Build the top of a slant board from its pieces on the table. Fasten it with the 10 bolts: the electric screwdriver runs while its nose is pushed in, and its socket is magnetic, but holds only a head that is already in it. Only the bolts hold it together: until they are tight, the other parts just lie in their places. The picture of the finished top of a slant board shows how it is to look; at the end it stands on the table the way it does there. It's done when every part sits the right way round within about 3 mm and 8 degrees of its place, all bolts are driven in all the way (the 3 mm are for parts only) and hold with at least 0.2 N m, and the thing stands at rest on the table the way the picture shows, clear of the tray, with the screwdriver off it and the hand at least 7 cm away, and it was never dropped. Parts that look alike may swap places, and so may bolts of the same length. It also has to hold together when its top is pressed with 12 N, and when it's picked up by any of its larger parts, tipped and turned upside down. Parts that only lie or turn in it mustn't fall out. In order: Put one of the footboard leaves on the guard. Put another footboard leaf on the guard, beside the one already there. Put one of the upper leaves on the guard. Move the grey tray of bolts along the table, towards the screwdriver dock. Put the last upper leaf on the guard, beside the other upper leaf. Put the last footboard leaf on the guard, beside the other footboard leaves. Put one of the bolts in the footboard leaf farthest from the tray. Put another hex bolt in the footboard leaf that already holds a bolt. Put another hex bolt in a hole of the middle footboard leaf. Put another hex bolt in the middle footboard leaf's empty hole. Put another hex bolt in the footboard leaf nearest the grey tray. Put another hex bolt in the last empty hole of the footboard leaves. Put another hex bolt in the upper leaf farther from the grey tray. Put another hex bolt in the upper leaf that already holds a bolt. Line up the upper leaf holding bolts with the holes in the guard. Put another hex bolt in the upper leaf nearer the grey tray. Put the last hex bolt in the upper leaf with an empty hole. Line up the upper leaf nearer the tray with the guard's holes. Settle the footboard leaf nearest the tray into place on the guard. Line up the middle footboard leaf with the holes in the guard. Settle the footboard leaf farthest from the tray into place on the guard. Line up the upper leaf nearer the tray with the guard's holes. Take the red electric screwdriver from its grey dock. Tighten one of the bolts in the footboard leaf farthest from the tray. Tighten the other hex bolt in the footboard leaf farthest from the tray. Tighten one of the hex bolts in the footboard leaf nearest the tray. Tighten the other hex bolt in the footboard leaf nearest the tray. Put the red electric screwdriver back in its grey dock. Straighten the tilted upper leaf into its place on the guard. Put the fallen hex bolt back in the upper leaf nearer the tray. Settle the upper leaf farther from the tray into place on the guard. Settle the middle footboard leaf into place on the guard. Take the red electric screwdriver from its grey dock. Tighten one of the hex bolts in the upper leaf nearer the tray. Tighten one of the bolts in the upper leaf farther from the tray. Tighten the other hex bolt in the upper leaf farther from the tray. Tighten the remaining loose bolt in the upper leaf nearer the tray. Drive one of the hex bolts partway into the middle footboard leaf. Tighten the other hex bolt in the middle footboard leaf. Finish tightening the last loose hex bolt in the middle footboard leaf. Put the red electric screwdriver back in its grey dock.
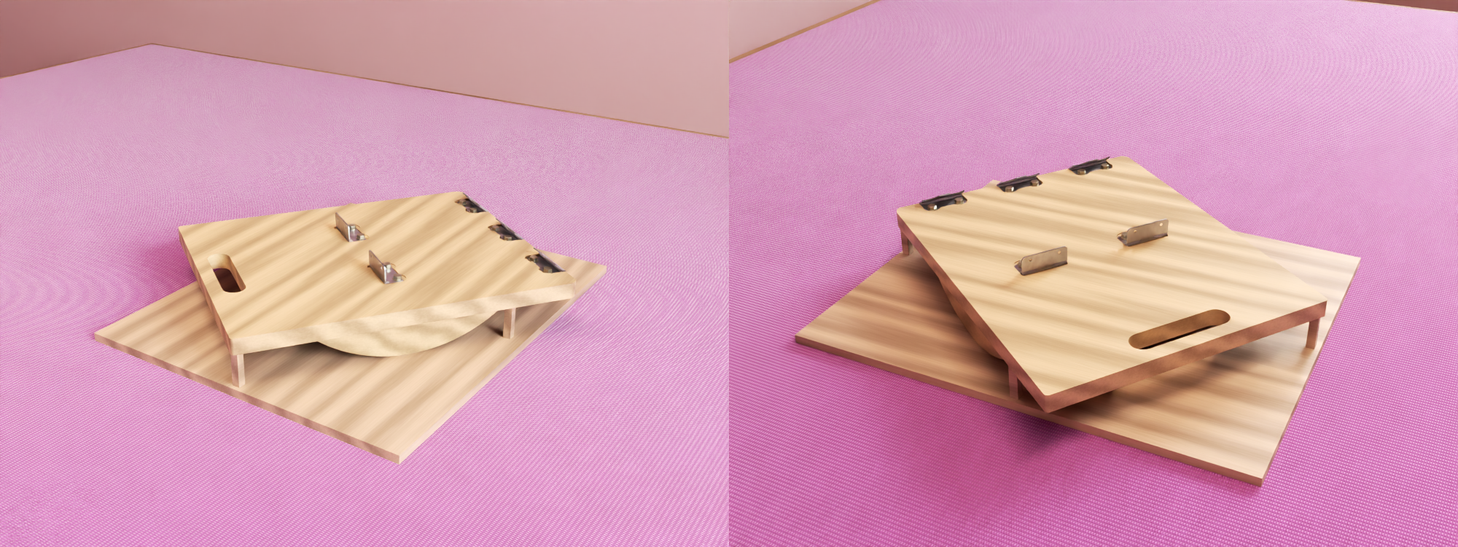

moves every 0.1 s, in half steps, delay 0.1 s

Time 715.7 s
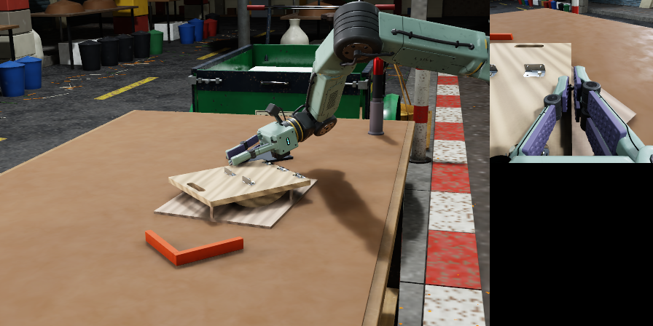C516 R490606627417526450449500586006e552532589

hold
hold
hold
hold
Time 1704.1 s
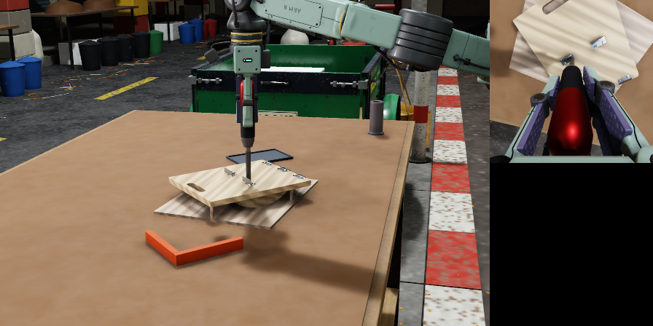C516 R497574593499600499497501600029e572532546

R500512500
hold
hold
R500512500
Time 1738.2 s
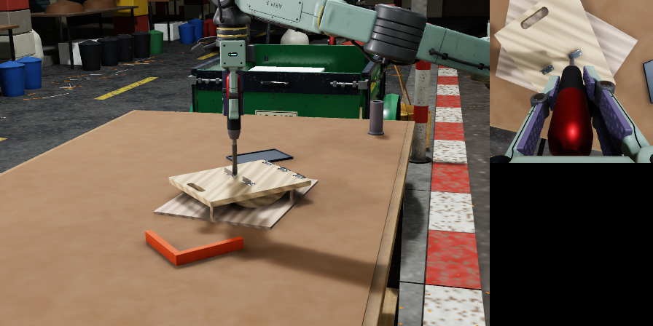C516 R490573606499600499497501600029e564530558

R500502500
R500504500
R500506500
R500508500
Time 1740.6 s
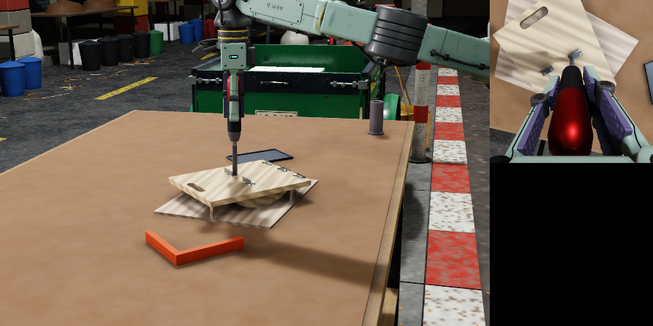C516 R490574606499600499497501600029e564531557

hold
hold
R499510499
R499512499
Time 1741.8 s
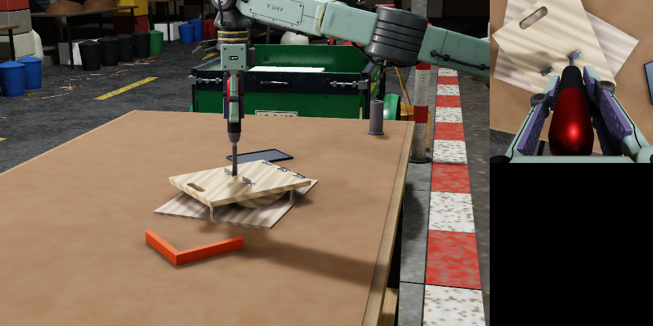C516 R490574606499600499497501600029e564531557

hold
hold
hold
hold
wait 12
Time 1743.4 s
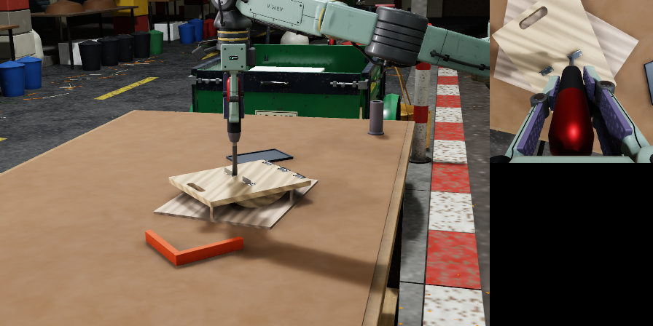C516 R490574606499600499497501600029e564531557

hold
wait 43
R499506499
R499502499
R499498499
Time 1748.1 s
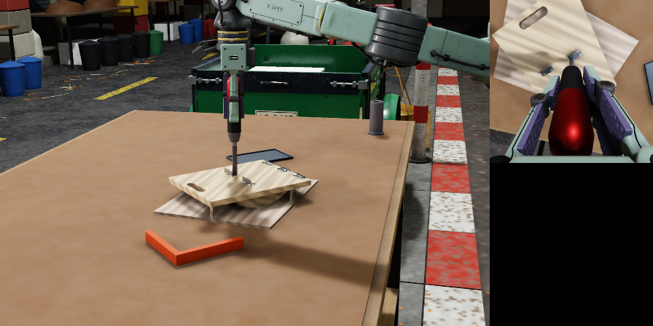C516 R490574606499600499497501600029e564531557

R499496499
R499496499
R500494500
R500492500
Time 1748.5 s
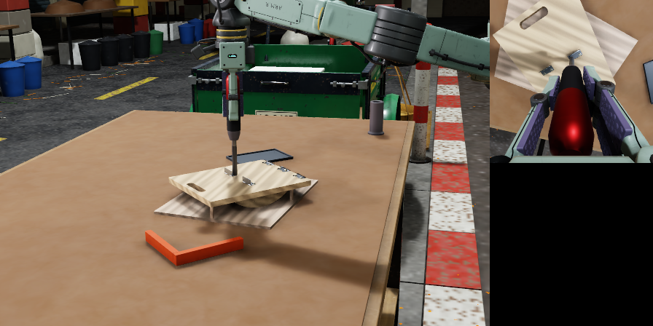C516 R490574606500600500497500600029e564531558

hold
R500490500
R500492500
R500488500
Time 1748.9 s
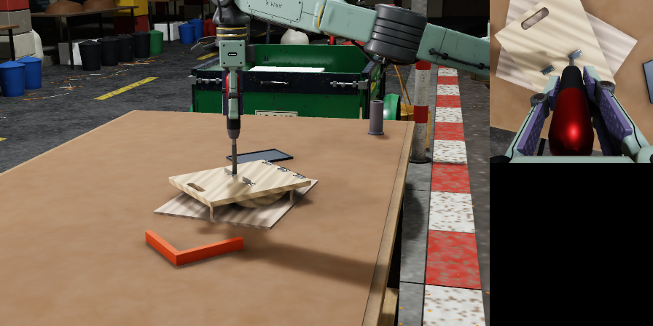C516 R490572606499600499496501600029e564530558

R501486501
R501484501
R500484500
R500486500
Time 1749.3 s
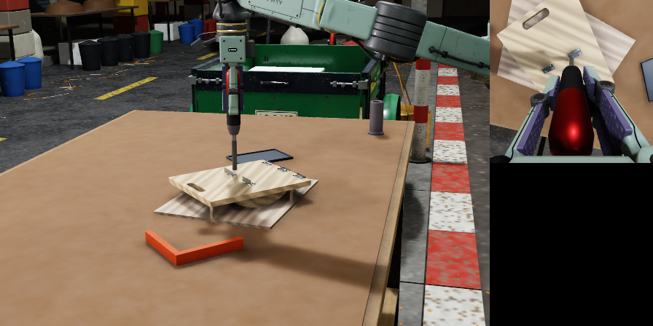C516 R490570606499600499497501600029e564529558

R504490501
R521494507
R542498512
R566500516
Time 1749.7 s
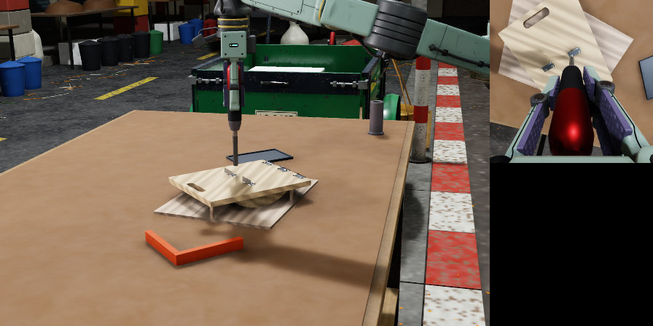C516 R491568606499600499497501600029e565528558

R585500521e530502457
R590500524
R587500521
R569498516
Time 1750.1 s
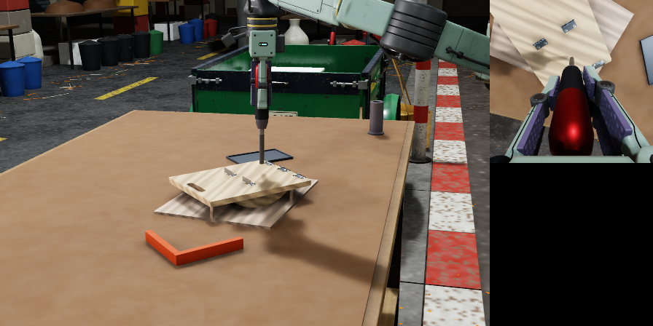C516 R507569611498600499497501600029e571528549

R549498513
R527500507
R510500504
hold
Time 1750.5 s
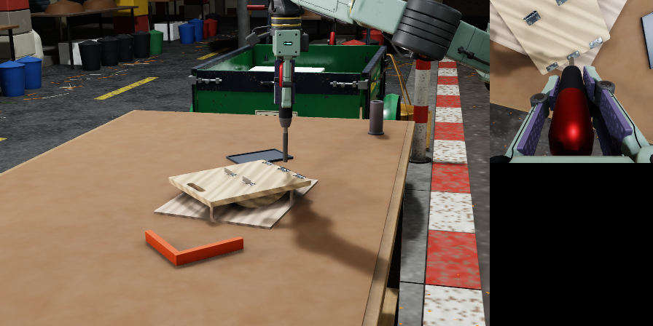C516 R519569613499600499497501600029e575527545

hold
hold
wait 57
R499502496
R496512487501500501500
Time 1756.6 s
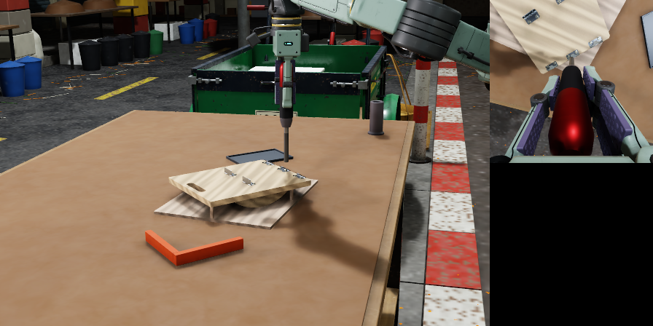C516 R519569614499600499497501600029e575527545

R495516483
R497510489
hold
hold
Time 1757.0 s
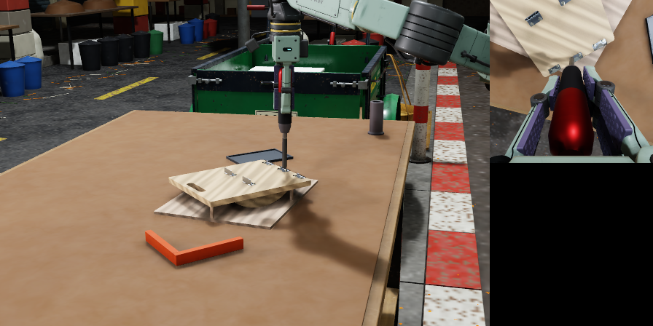C516 R518571611499600500497500600029e576529544

hold
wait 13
R500500497
R500502497
R500502500
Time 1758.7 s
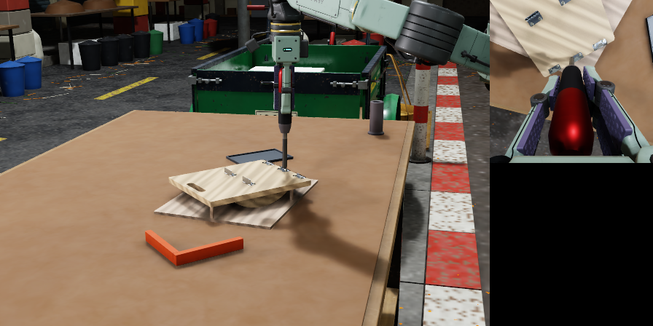C516 R518572611499600500497500600029e576529543

R501502501
R501502501
hold
R501500499
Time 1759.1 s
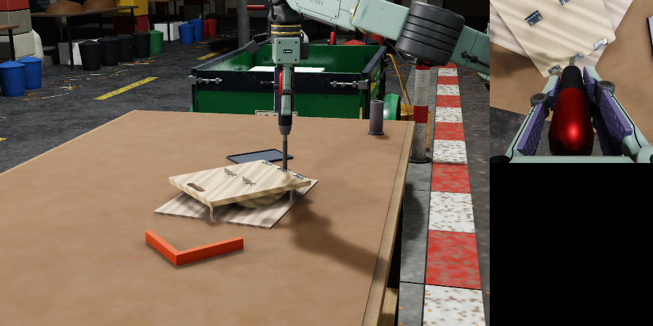C516 R518572611499600500497500600029e576529543

hold
hold
R500500500500500500500
hold
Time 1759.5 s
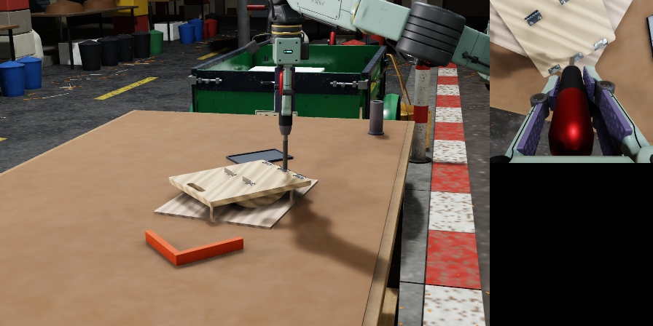C516 R518572611499600500497500600029e576529543

hold
hold
hold
hold
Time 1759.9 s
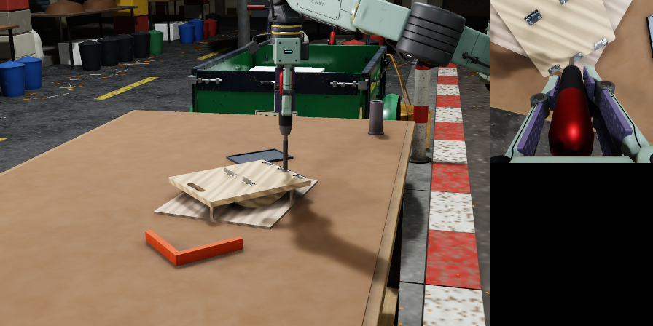C516 R518572611499600500497500600029e576529543

hold
hold
R499498499
hold
R499498499
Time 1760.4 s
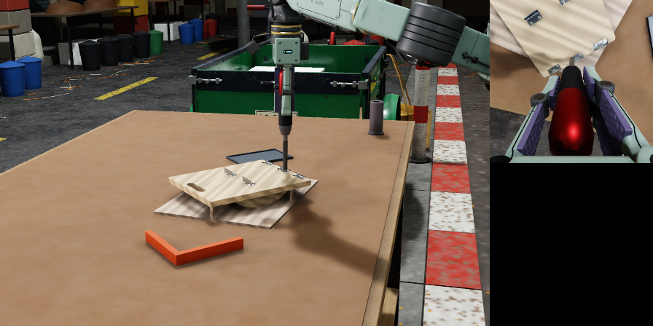C516 R518572611499600500497500600029e576529543

R497500500
hold
R497500500
R497502497
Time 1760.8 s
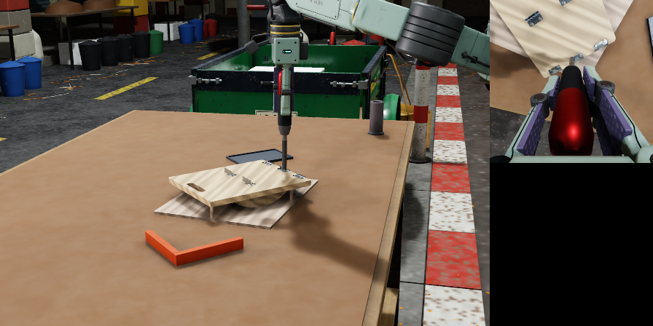C516 R518572611499600500497500600029e576529543

hold
R497502497
hold
R497500500
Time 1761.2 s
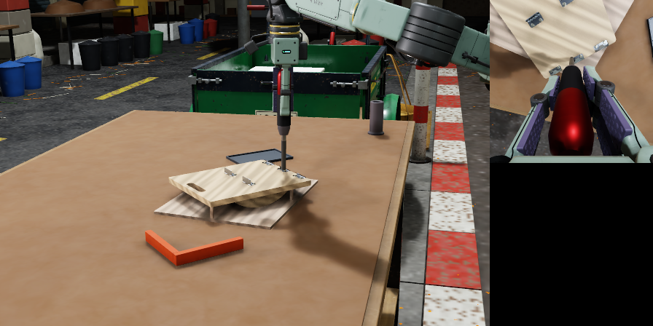C516 R517572610499600500497500600029e576529543

R497500500
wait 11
R500498500
R500496500
R500494500
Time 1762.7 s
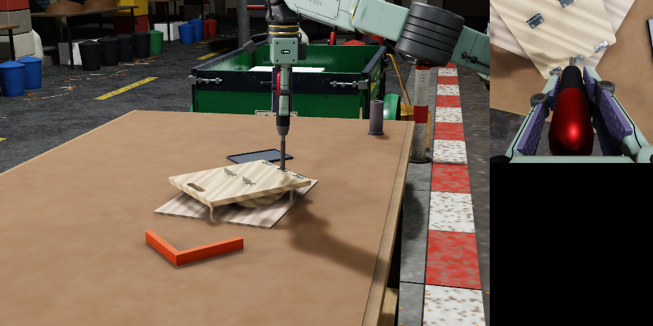C516 R517572610499600500497500600029e576529543

R500492500
R501490499
R501490499
R500494500
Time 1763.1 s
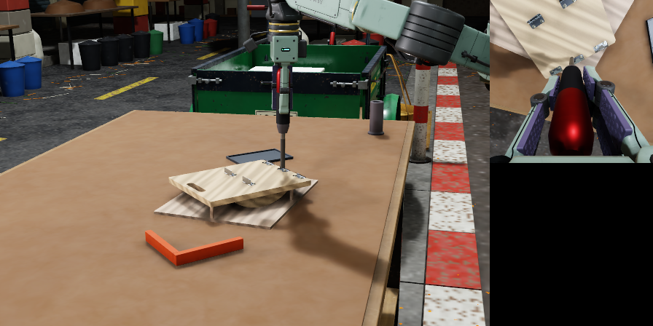C516 R517571610498600500497500600029e576529543

hold
hold
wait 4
R504498499
R516494502
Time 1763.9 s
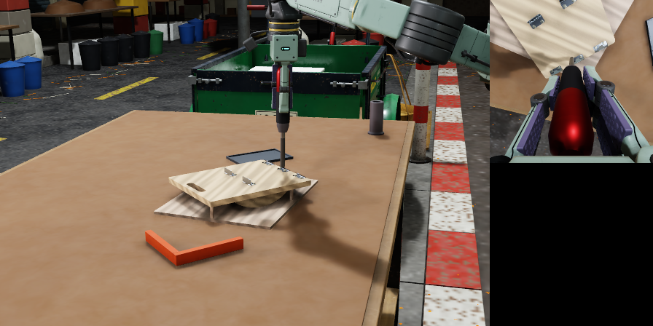C516 R517571610498600500497500600029e576528544

R524490502
R528488503
R523490503
R513494502
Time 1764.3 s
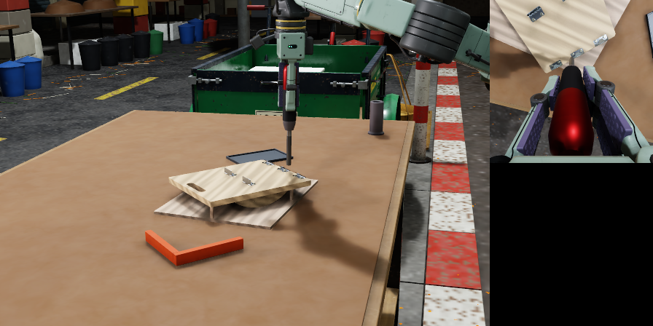C516 R521569610498600500497500600029e578528542

hold
hold
hold
hold
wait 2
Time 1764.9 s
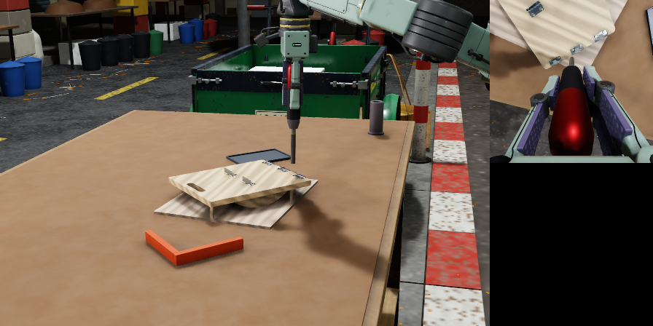C516 R522569611498600500497500600029e578527541

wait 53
R496498504
R480498514
R464500524
R467510521
R477518514
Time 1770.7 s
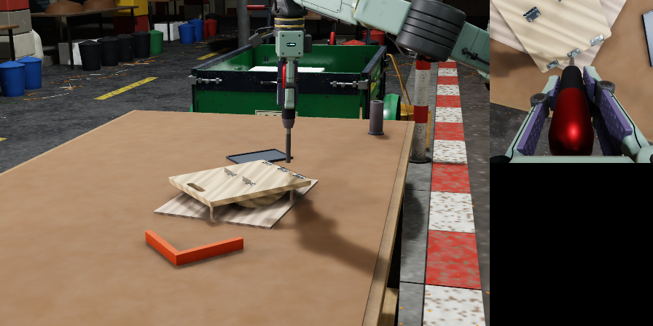C516 R519569613499600500496500600029e575527545

R491514506
hold
hold
hold
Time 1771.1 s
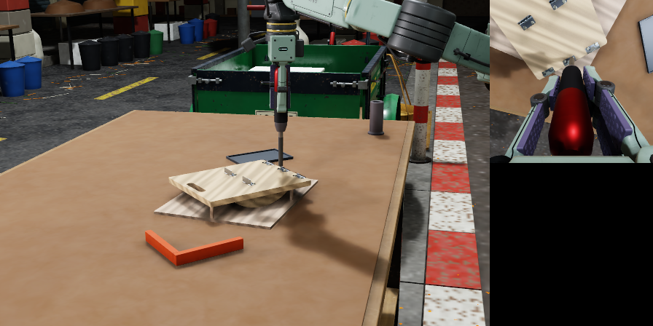C516 R516572615499600500496500600029e573528547

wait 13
R499500501
R496502501
R494504503
R496506501
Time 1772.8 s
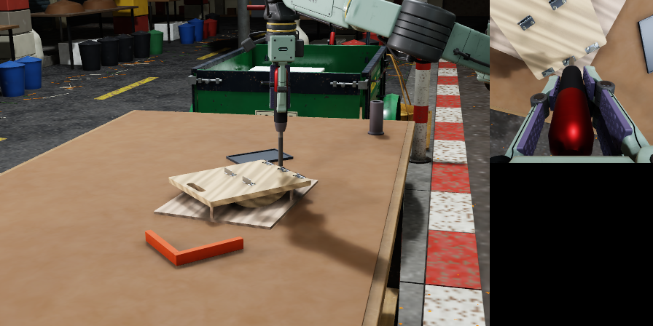C516 R516572615499600500497500600029e573528547

hold
R499502499
hold
hold
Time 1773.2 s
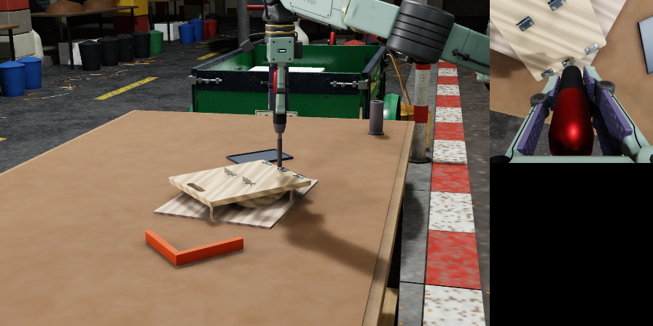C516 R515572615499600500497500600029e572529547

R500502500
hold
hold
hold
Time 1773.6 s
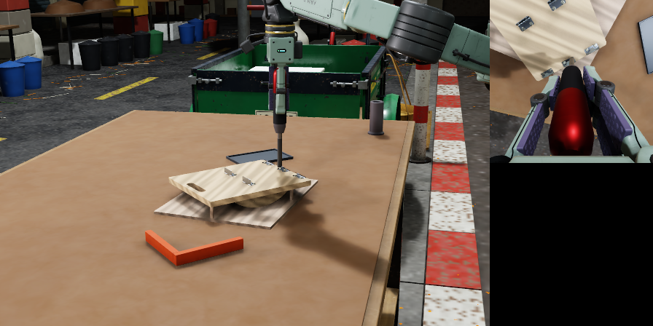C516 R515572615499600500497500600029e572529547

hold
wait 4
R499502499
hold
R497502497
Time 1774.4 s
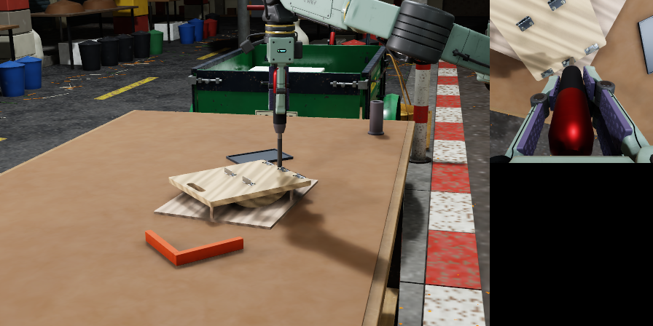C516 R515572615499600500497500600029e572529547

R496502496
hold
R497502497
R499502499
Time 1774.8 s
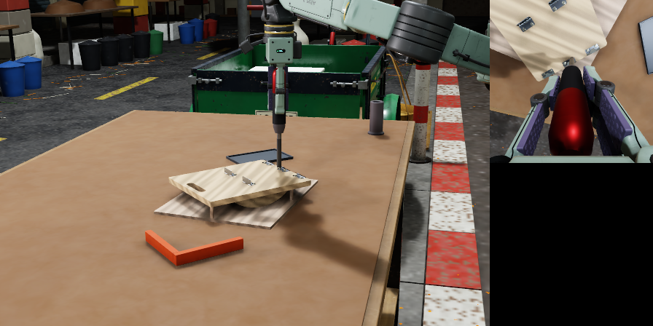C516 R515572615499600500496500600029e573529547

hold
R499502499
hold
R499502499
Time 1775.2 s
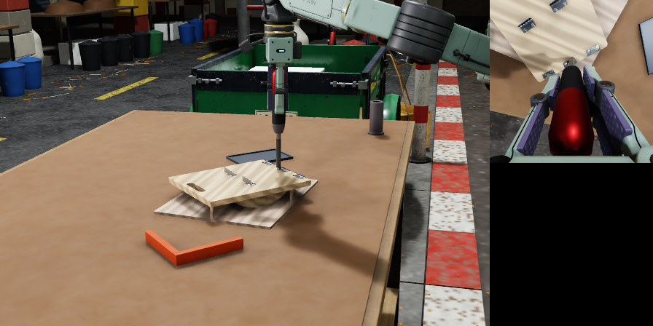C516 R514572615499600500497500600029e573529547

R497502497
hold
hold
hold
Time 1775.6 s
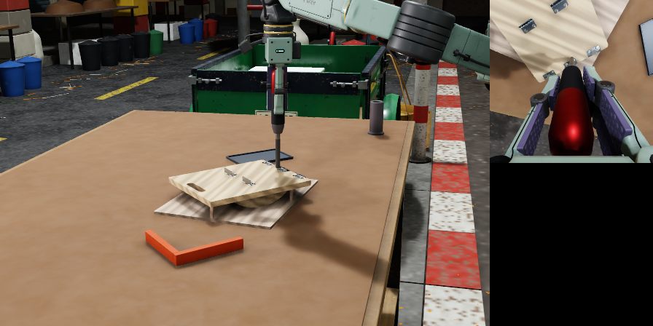C516 R514572614499600500496500600029e573529547

hold
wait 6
R500500500
hold
R500498503
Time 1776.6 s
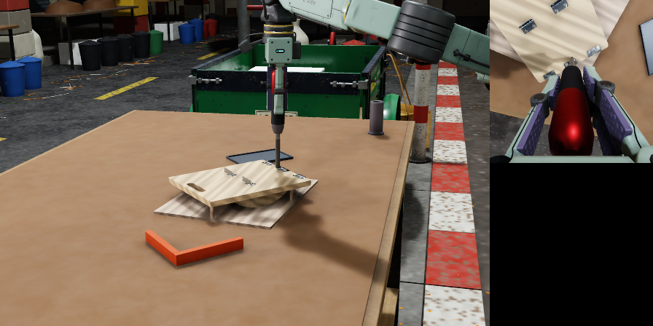C516 R514572614499600500497500600029e573529547

R500496503
R500492503
R500486500
R500486500
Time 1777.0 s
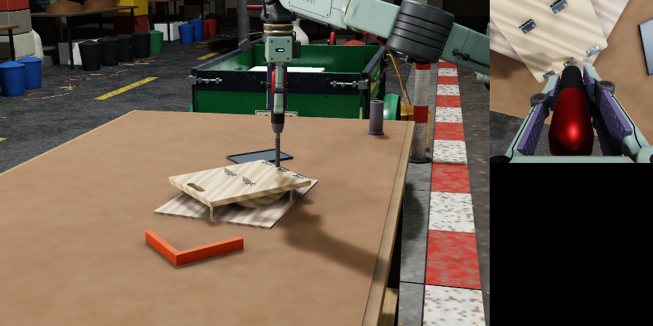C516 R514572615499600500497500600029e573528547

hold
hold
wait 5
R503498500
R510494502
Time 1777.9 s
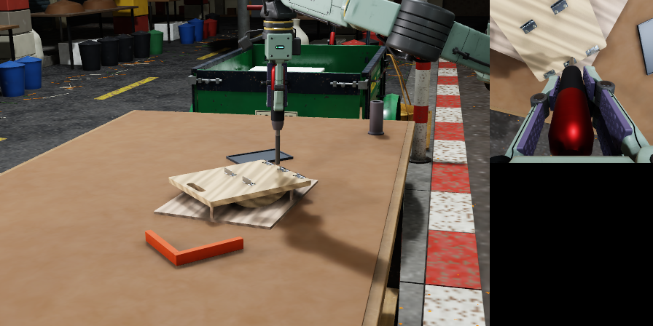C516 R514570615498600500497500600029e573528547

R521490502
R528486503
R525488503
R516492502
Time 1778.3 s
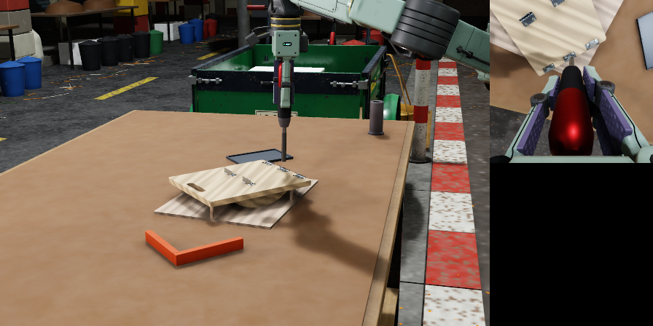C516 R518569615498600500497500600029e574527546

R506496500
hold
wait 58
R494504500
R483510500
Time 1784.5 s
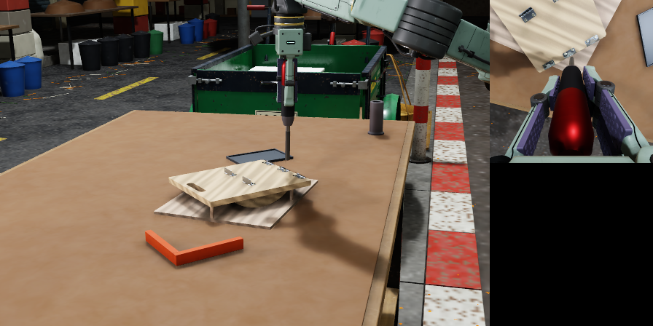C516 R520568615498600500497500600029e575526545

R477512500
R479510498
R487506498
R494500500
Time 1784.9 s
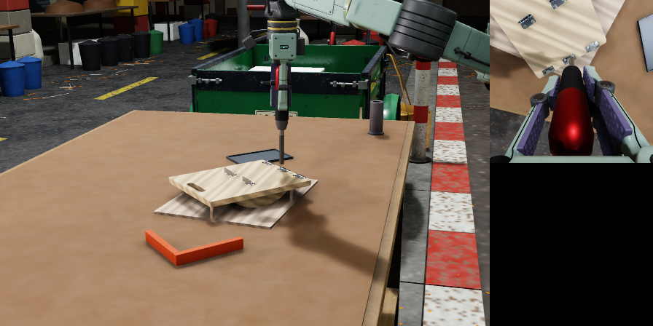C516 R516571615499600500497500600029e573527547

hold
R500498500
hold
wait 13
R500502500
